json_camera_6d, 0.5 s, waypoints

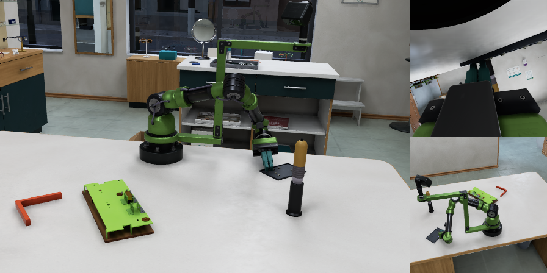R 234 111 1610, 6 74 -68, 100 -9 -2, 6. Camera 612, 4 -95 -31
{"arm": {"position": [0.234, 0.111, 1.610], "rotation": [0.077, 0.671, 0.737, 0.995, -0.094, -0.018], "gripper": 0.006}}

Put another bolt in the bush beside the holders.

{"arm": {"position": [0.220, 0.104, 1.582], "rotation": [0.221, 0.587, 0.779, 0.970, -0.216, -0.113], "gripper": 0.000}}
